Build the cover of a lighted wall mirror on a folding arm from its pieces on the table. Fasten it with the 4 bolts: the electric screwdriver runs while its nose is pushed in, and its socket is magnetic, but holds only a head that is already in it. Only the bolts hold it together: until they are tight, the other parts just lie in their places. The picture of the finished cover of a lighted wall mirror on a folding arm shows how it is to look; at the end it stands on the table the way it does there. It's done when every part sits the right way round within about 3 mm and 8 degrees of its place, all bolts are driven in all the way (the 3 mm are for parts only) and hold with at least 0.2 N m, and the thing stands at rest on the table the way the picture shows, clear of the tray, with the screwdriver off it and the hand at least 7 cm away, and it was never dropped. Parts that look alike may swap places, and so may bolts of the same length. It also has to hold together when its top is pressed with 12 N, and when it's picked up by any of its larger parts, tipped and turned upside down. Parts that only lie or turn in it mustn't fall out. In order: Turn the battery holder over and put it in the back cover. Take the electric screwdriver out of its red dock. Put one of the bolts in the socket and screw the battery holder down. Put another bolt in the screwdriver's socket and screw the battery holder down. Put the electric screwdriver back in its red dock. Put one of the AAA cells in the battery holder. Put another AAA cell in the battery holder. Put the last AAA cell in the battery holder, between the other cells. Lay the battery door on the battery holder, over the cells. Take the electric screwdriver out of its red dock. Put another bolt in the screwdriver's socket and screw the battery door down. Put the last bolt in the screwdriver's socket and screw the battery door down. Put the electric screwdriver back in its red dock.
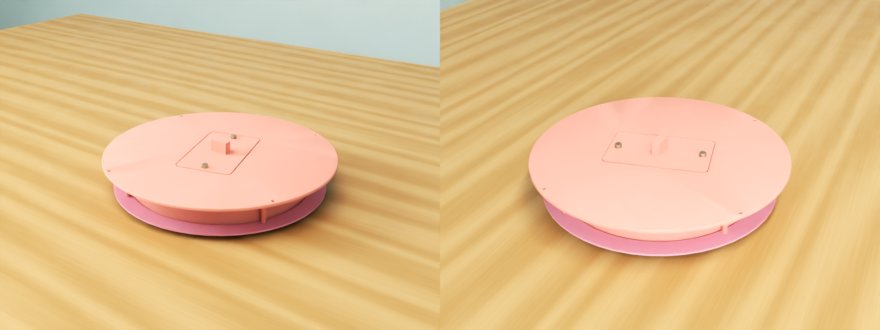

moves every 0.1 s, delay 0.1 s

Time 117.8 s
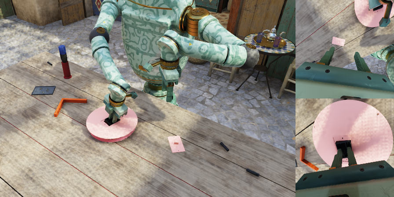C536 R459700474479596520567529432017e444622526 L519650455500600499481501598062e589611462

hold
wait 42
R501499500501501500500
R501499500501502500500
R501498500502503500500
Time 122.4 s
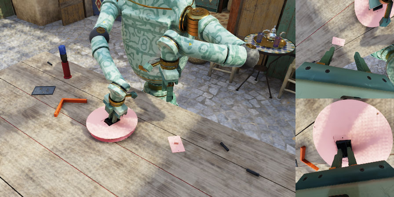C536 R459700474479595521567530432017e446622526 L519650455500600499481501598062e589611462

R501498500502503500500
R501498500502503500500
R500500501
R500502501
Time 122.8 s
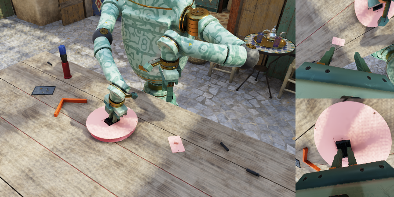C536 R460700474480595525564531430017e449623526 L519650455500600499481501598062e589611462

R499503501
R499503501
R499503501
R500502501
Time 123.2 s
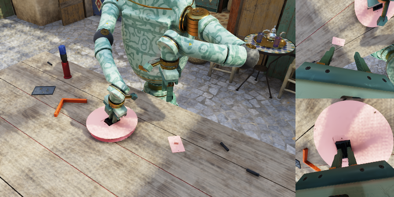C536 R459701474481595525564532430017e449624526 L519650455500600499481501598062e589611462

hold
R500500501
hold
hold
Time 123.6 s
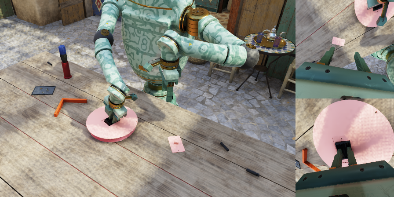C536 R459702474480595525564532430017e449624526 L519650455500600499481501598062e589611462

hold
hold
R500499500500500500483
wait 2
R501500501
